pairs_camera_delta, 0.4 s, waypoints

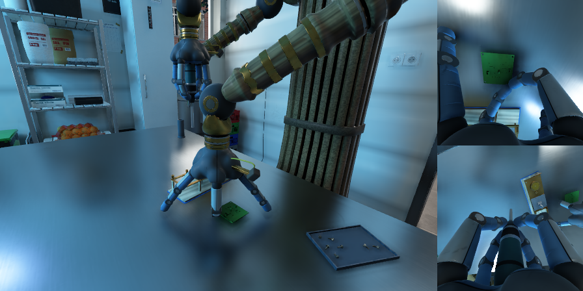R -98 -181 725, -1 94 34, -39 31 -87, 26, tips 0 -22 176, 23 1 175, 1 24 176, -23 0 176. L -7 171 536, -2 95 32, 2 32 -95, 0, tips 0 10 162, 136 0 166, 0 -9 162, -134 0 167. Base. Camera 345, 1 -95 -32

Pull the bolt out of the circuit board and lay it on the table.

R: position x=+0 y=-1 z=+0 grip=-15 thumb thumb_x=-1 thumb_y=+19 thumb_z=-13 index index_x=-32 index_y=+2 index_z=-23 middle middle_x=-1 middle_y=-37 middle_z=-27 ring ring_x=+34 ring_y=+2 ring_z=-24 | L: position x=+0 y=-4 z=-1 grip=+1 thumb thumb_x=+0 thumb_y=-1 thumb_z=+0 index index_x=+0 index_y=+0 index_z=+0 middle middle_x=+0 middle_y=+1 middle_z=-1 ring ring_x=+0 ring_y=+0 ring_z=+0
